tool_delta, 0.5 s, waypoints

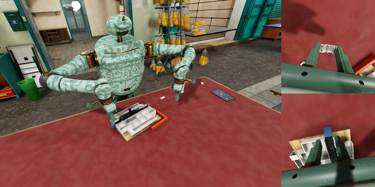R -194 515 532, 2 100 2, -62 0 78, 29. L 231 527 723, 0 100 -1, -42 -1 -91, 35. Base. Camera 598, -3 55 83, 100 5 0

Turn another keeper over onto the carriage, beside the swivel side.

R500499500500500501500 L500500476501499500490 B500500500
